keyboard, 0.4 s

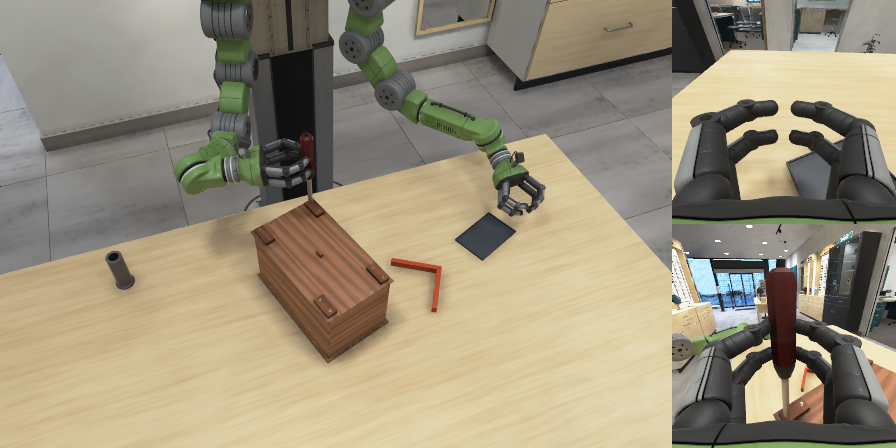R -66 894 949, 99 -9 8, 8 1 -100, 18, tips 19 -18 145, 18 16 145, -18 16 145, -18 -18 145. L 515 1129 1007, 33 26 -91, -94 0 -34, 12, tips 18 14 131, 18 -14 130, -18 -14 130, -18 14 130. Base. Camera 1988, 0 76 65, 100 0 0

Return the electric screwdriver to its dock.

R> r9 x15
